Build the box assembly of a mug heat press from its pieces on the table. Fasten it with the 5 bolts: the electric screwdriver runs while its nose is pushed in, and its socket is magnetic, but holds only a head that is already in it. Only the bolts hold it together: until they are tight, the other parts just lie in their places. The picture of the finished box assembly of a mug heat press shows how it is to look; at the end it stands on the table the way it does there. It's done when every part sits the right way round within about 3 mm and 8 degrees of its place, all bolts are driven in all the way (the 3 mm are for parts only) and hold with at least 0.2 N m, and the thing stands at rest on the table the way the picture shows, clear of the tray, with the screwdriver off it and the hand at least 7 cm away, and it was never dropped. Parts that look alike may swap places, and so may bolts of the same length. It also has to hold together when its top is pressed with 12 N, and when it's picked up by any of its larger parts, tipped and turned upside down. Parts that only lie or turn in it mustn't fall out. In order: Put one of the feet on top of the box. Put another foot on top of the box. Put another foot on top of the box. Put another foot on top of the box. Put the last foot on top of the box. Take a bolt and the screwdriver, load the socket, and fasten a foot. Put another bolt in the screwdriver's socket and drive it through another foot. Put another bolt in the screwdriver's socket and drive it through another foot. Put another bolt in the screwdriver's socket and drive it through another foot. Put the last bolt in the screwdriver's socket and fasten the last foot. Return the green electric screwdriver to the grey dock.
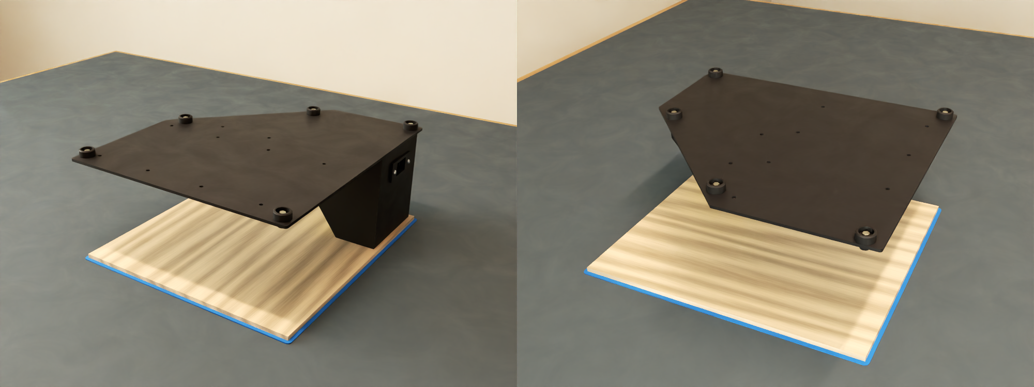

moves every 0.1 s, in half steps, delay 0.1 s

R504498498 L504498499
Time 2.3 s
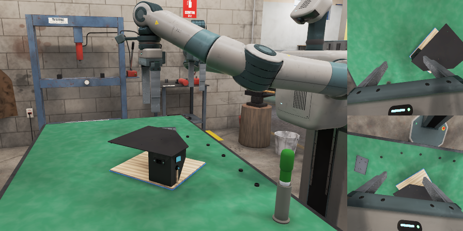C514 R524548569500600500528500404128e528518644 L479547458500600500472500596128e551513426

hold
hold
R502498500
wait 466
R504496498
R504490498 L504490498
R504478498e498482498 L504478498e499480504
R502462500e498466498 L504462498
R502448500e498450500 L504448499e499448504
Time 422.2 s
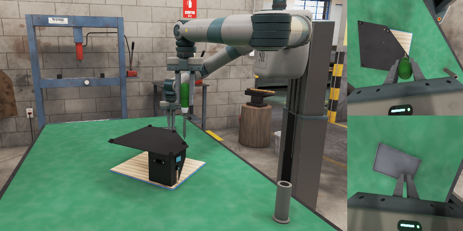C514 R494622647500600500597500525011e546538713 L508554506500600500597500476036e562490440

R500504502
hold
R502500500
R502498500500500500497
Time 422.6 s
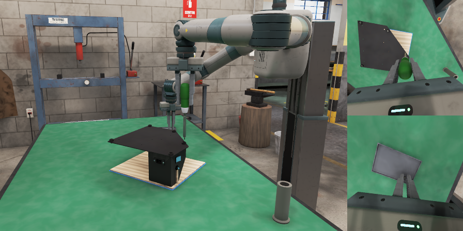C514 R494623647500600500597500525011e546538713 L508554506500600500597500476036e562490440

R502498500500500500506
R502498502500500500497
hold
hold
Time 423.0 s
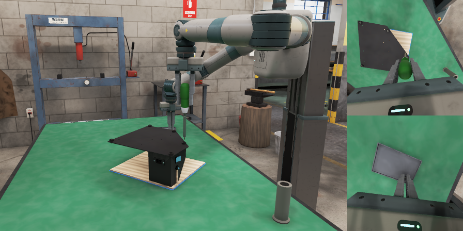C514 R494623647500600500597500526007e546538713 L508554506500600500597500476036e562490440

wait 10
R499498506
R498498512
R496498517
R498498516
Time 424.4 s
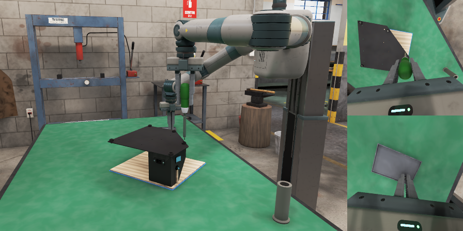C514 R493623648500600500597500526006e546538713 L508554506500600500597500476036e562490440

hold
R501498506500500500505
hold
hold
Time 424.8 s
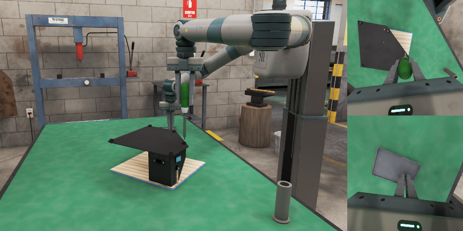C514 R493623650500600500597500525006e547537714 L508554506500600500597500476036e562490440

hold
R504496498
R505486489
R507478479
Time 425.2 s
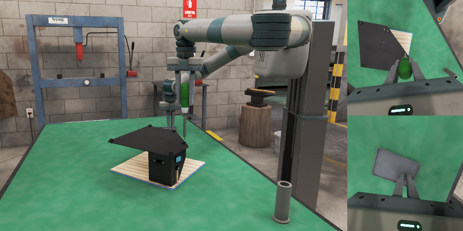C514 R493623650500600500597500526011e547537714 L508554506500600500597500476036e562490440

R512476468
R514482468
R511490478
hold
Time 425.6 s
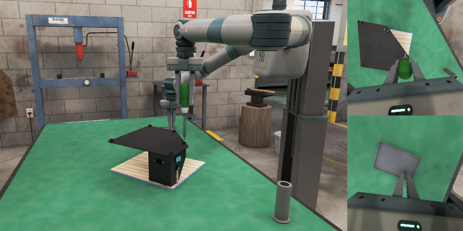C514 R495619645500600500597500525011e545537712 L508554505500600500597500476036e562490440

hold
hold
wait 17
R500500502500500500503
R499504508
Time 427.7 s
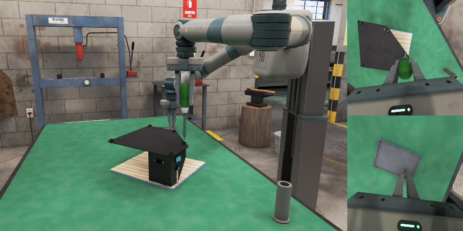C514 R495619644500600500597500526011e545537712 L508554506500600500597500476036e562490440

R498510512500500500494
R496514515
R498516512
R499514508
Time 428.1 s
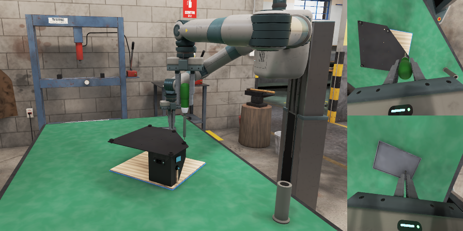C514 R494621646501600500597499526007e545538712 L508554506500600500597500476036e562490440

R501510506
hold
R500502502
hold
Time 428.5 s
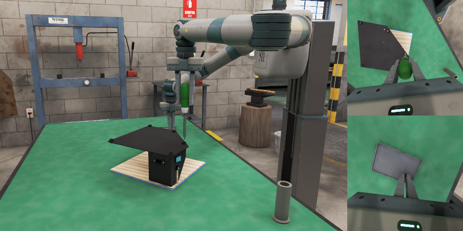C514 R494623647501600500597499526007e546538712 L508554506500600500597500476036e562490440

R502500500500500500493
hold
hold
hold
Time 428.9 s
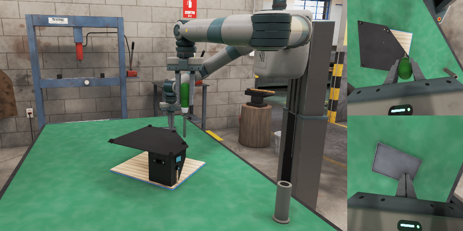C514 R494623647501600500597499525002e546538712 L508554506500600500597500476036e562490440

hold
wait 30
L502496498
L499498492
L498500488
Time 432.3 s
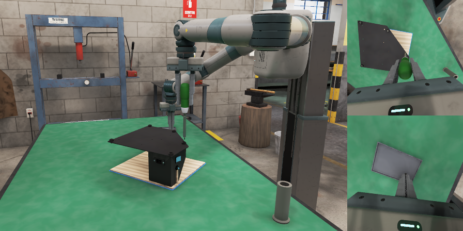C514 R494623647501600500597499525002e546539712 L508554505500600500597500476036e562490440

L498504488
L499508492500502500500
L499510496
L502508498
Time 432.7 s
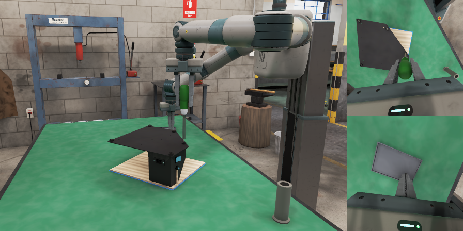C514 R494623647501600500597499525002e546539712 L507556503500600500597500475036e563491439

L502504500
hold
L502500502
hold
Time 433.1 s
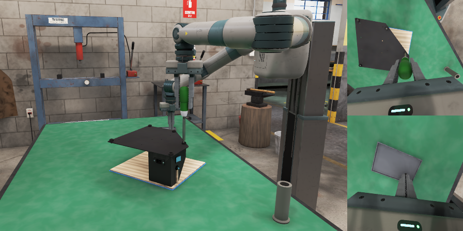C514 R494623647501600500597499525002e546539712 L507557503500600500597500475036e563491439

L502500502
hold
L502498502
hold
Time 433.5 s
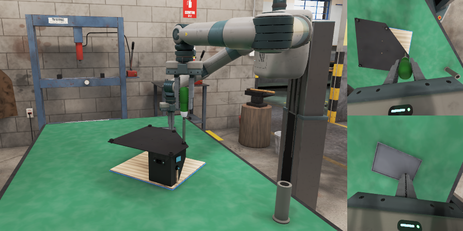C514 R494623647501600500597499525002e546539712 L507557503500600500597500475036e563491439

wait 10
L502498502
hold
L502500502
L502500502
L502500502
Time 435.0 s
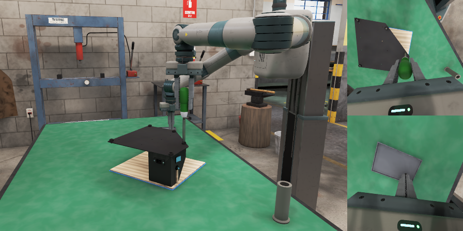C514 R494623647501600500597499525002e546539712 L507558503500600500597500475036e563492439

hold
L502498502
L502498502
hold
L502498502
hold
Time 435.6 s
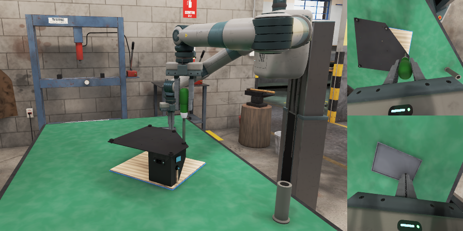C514 R494623647501600500597499526002e546539712 L507558503500600500597500475036e563492439

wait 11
L502500500
L502502502
L502504502
L502506502
L502506500
L502506500
hold
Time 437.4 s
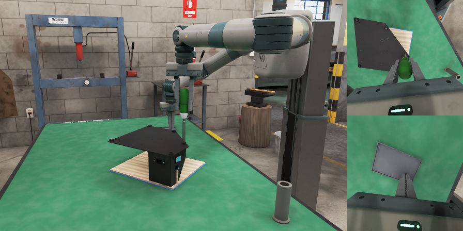C514 R494623647500600500597500526002e546539712 L507559503500600500597500475036e563492439

hold
hold
hold
hold
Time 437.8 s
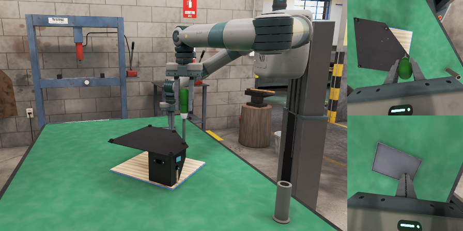C514 R494623647500600500597500526002e546539712 L507559503500600500597500475036e563492439

L502506502
hold
hold
hold
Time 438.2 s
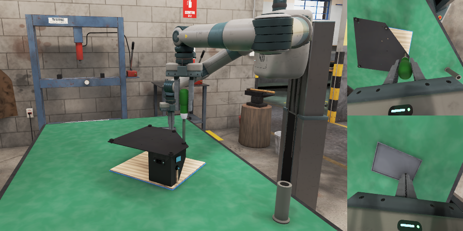C514 R494623647500600500597500526002e546539712 L507559503500600500597500475036e563492439

hold
hold
hold
hold
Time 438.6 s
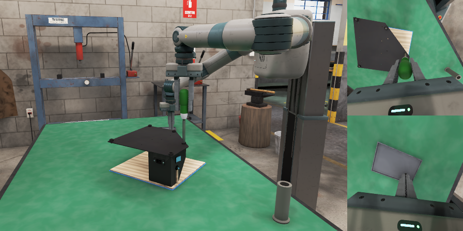C514 R494623647501600500597499526002e546539712 L507559503500600500597500475036e563492439

hold
hold
L502506500
hold
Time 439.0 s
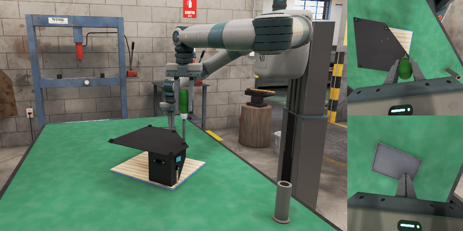C514 R494623647501600500597499526002e546539712 L507559503500600500597500475036e563492439

hold
hold
hold
hold
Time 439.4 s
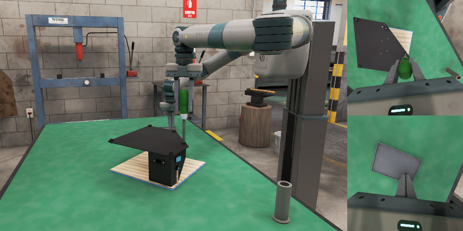C514 R494623647501600500597499526002e546539712 L507560503500600500597500475036e563493439

hold
hold
L502506500
hold
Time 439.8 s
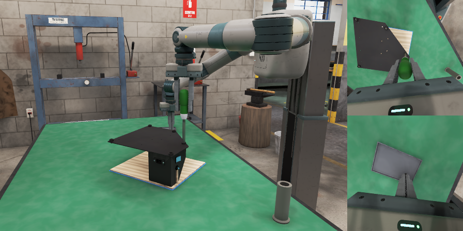C514 R494623647501600500597499526002e546539712 L507560503500600500597500475036e563493439

hold
hold
hold
hold
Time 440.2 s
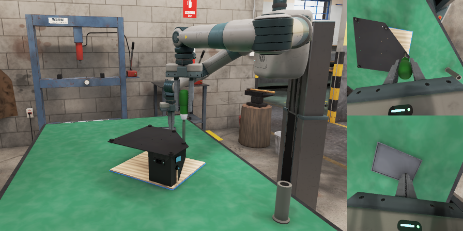C514 R494623647501600500597499526002e546539712 L507560503500600500597500475036e563493439

L502506502
hold
hold
hold
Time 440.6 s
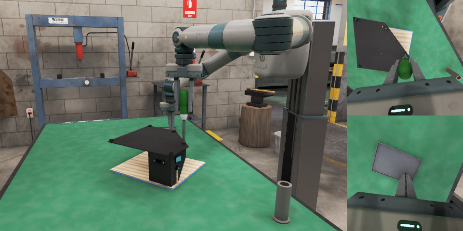C514 R494623647501600500597499526002e546539712 L507560503500600500597500475036e563493439

hold
hold
hold
hold
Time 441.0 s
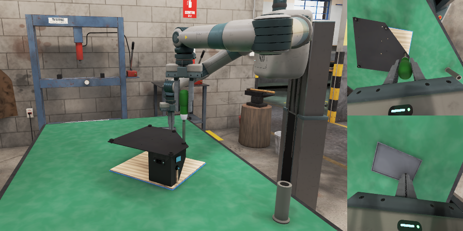C514 R494623647501600500597499526002e546539712 L507560503500600500597500475036e563493439

hold
hold
hold
L502502500500500500500
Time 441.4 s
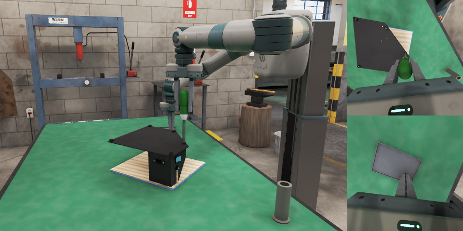C514 R494623647501600500597499526002e546539712 L507560503500600500597500476036e563493439

L502500500
L502498500
L502498502
L502498502
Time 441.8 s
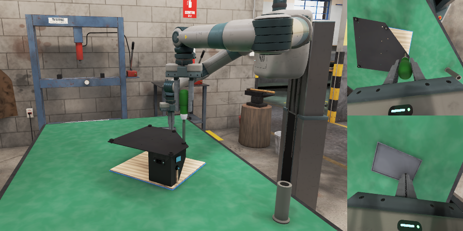C514 R494623647501600500597499526002e546539712 L507560503501600500597500476036e563493439

L502498502
hold
hold
hold
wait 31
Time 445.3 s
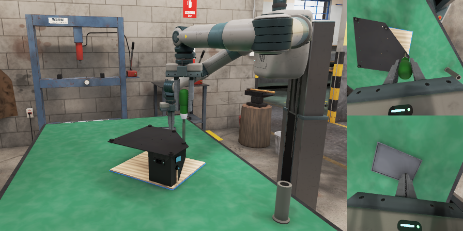C514 R494623647501600500597499526002e546539712 L507560503500600500597500476036e563492439

hold
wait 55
R502496502 L502498500
R500478500 L502490502
R500460500501496504500 L502478502
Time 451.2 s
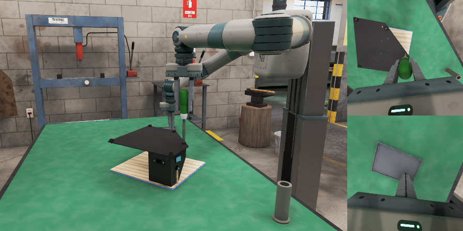C514 R494623647501600500597499526002e546539712 L507560503500600500597500476036e563492439

R493448495506486511500 L502458504
R489454491512476517500 L503442508
R484472486517468520500 L501446524
R479488480519466522500 L497460541
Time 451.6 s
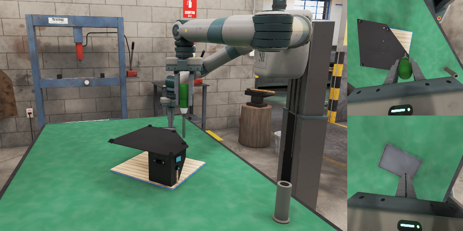C514 R492615645494600504594505535002e544536713 L507553504500600500597500476036e563491439

R479500477517464524500 L493474555
R478502471517464526500 L494484561e452490534
R482500468517464526500e481502474 L496488565
R483496462515464526500 L498490565e452494536
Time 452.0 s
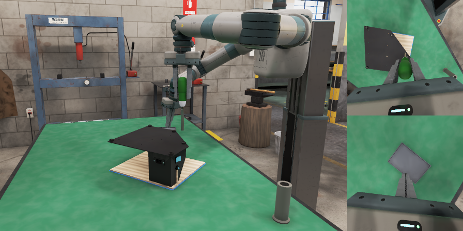C514 R488615641478597512583512555002e541535709 L506549513501600500597499476036e556489444

R484496458515464526500e478514473 L498494563
R482490454515464526500 L494490565e453494540
R485494449515464526500e481516466 L496496565
R487488447516464528500 L494494565e453494544
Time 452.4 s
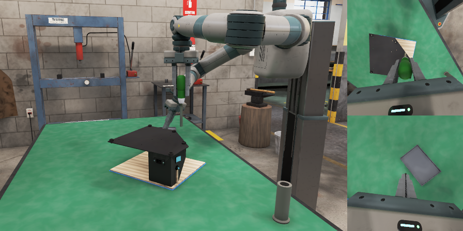C514 R485614633460590514566518573002e538536704 L505548524501600500597499476036e548489450

R490490441514464528500e483520464 L496498565
R490482437514466528500 L494494565e456494546
R495486432514466528500e482520458 L496498565
R495480430514466530500 L496496563e458494548
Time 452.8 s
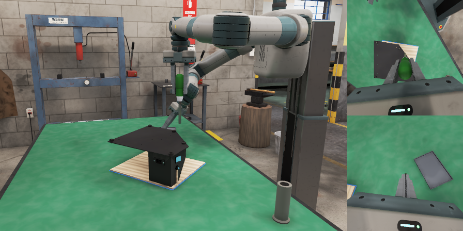C514 R483613623442581511545520587002e535538698 L504548536501600500597499475036e540489458

R502484425514466530500e484520454 L498498563
R504482423512468531500 L496496563
R510478420512468531500 L494494565
R516482417512468531500 L496502565
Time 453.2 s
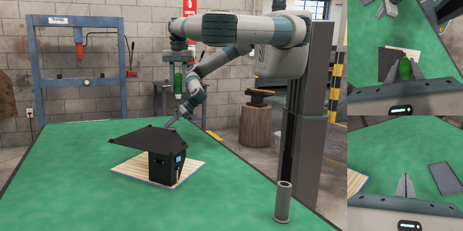C514 R482609609427568504522518596002e532541689 L502548547501600500597499476036e533487466

R519478413510468533500 L494502563500498502500
R521478413511470535500 L494502563
R529478412511470535500 L496502563
R535476409511472537500 L498504563
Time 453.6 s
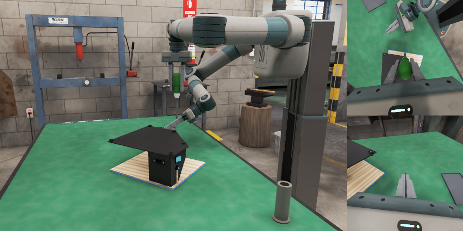C514 R485607596416554494503515599002e531544680 L501549557500600500597500476036e526488476

R543474408509472537500e497522430 L498510563
R547474409507474537500 L498518559
R548474417507476535500 L498526545
R543476430506480531500 L498530531
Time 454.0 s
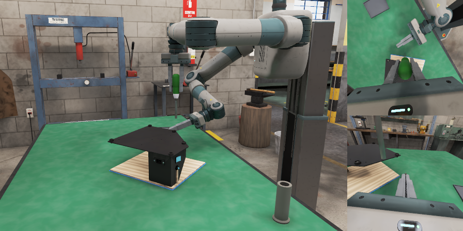C514 R492602578407532480481506598002e531549667 L500552569500600500597500476036e521489486

R537480447503486524500 L500528514
R528486464502490516500e511516476 L503520506
R518492482 L502510502
hold
